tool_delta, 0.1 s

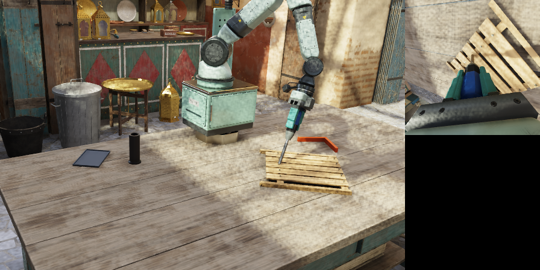R 354 486 1457, -27 92 -28, 63 39 67, 32. Camera 645, 2 35 94, 100 -4 0

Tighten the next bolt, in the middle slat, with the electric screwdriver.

R501495490496500500490
